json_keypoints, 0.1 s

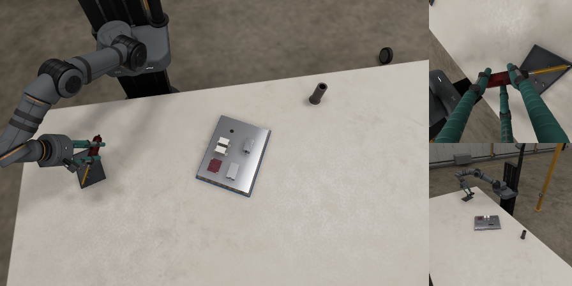R 499 -105 84, -31 40 -86, 94 -3 -35, 45. Base. Camera 935 288 1002, -40 4 -92, 14 99 -2
{"arm": {"points": [535.9, -152.7, 188.0, 468.5, -103.5, 95.8, 529.5, -105.7, 73.1]}, "base": [0.0, 0.0, 0.000]}

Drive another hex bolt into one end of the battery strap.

{"arm": {"points": [539.1, -145.9, 208.3, 474.7, -102.2, 113.6, 521.2, -101.8, 95.3]}}
